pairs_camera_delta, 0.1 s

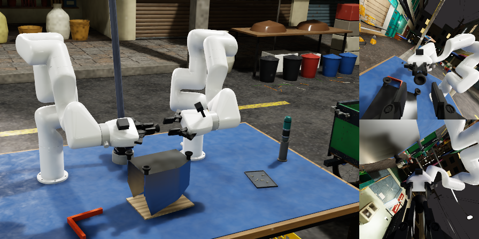R -115 34 1567, 90 -10 43, -35 -75 56, 14. L -28 24 1605, -90 11 -43, -36 -75 56, 46. Camera 882, 5 -94 -34

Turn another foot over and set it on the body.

R: position x=+6 y=-1 z=+2 rotation rx=-0.1 ry=+0.3 rz=+0.2 grip=-14 | L: position x=+0 y=+0 z=+0 rotation rx=+0.1 ry=+0.2 rz=+0.0
